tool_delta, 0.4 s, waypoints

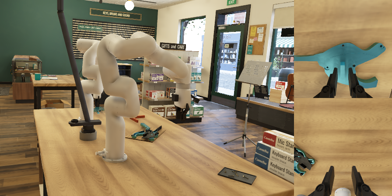R 203 333 1432, 0 100 0, 41 0 -91, 40. L -404 466 2289, 2 100 -7, -37 7 93, 25. Camera 1293, 1 17 99, 100 -6 0

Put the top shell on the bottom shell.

R500500500 L501499520499500500495
